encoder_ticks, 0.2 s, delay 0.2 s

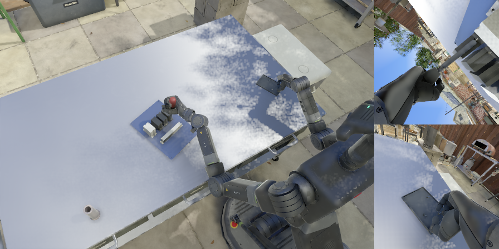R joints 26 12 3 98 -5 -82 44, 564 -339 40, 20 15 -97, 71 -70 4, 5, tips 18 32 106, 18 61 108, 7 43 74, -10 40 66, -21 39 60. L joints 37 15 -15 79 -38 -41 -36, 698 365 162, 50 86 -4, -86 50 8, 0, tips 35 -63 103, 20 -36 70, 5 -35 70, -9 -31 65, -21 -30 63. Torso joints 256. Base. Camera 28 654 1244, 41 -28 -87, -50 -86 4
2343,2187,2083,3169,1989,1110,2546,5,18,32,106,18,61,108,7,43,74,-10,40,66,-21,39,60,2474,2220,1873,2944,1610,1581,1635,0,35,-63,103,20,-36,70,5,-35,70,-9,-31,65,-21,-30,63,256,0,0,2048

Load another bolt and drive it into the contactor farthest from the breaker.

2343,2187,2083,3169,1989,1110,2546,6,18,32,106,18,61,108,7,43,74,-10,40,66,-22,40,59,2474,2216,1873,2944,1604,1579,1638,0,34,-65,102,21,-44,56,6,-45,56,-10,-42,56,-22,-41,47,257,0,0,2048
